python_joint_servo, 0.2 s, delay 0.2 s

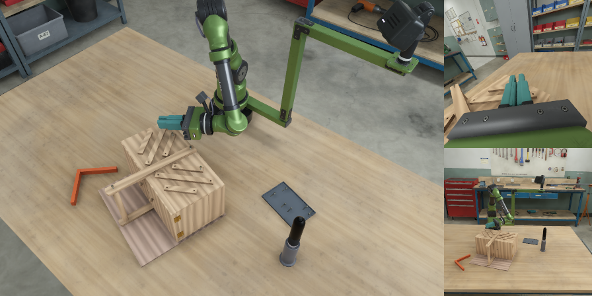R joints -6 21 37 133 -127 125 -71, 337 3 981, 50 -86 -12, -87 -50 0, 6. Camera 813 622 1745, -50 -41 -76, -63 77 0
arm.servo_j([-0.104, 0.373, 0.649, 2.318, -2.212, 2.174, -1.238])
arm.gripper.move(0.006)

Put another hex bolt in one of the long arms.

arm.servo_j([-0.108, 0.382, 0.644, 2.312, -2.213, 2.180, -1.237])
arm.gripper.move(0.000)
